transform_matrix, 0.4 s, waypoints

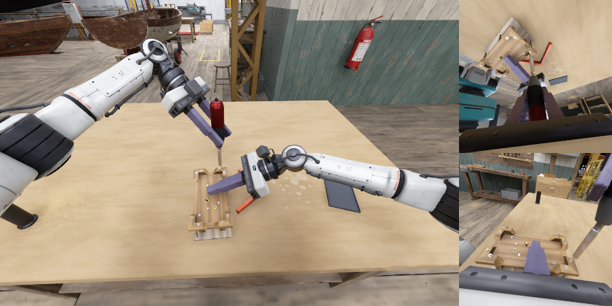R 446 42 847, -5 89 -46, 100 5 0, 0. L 521 5 994, -36 -63 -69, 87 -50 1, 36. Base. Camera 152 -3 1276, 73 -2 -68, -3 -100 0
right matrix: -0.027 0.999 -0.045 0.446 0.456 0.053 0.889 0.042 0.890 0.004 -0.457 0.847; gripper: 0.000
left matrix: 0.348 0.866 -0.358 0.521 0.596 -0.500 -0.629 0.005 -0.724 0.005 -0.690 0.994; gripper: 0.036
base: 0.000 0.000 0.000

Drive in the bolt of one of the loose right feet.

right matrix: -0.026 0.999 -0.048 0.445 0.468 0.054 0.882 0.041 0.883 0.000 -0.469 0.841
left matrix: 0.343 0.866 -0.364 0.522 0.596 -0.500 -0.628 0.008 -0.726 -0.002 -0.687 0.990; gripper: 0.000
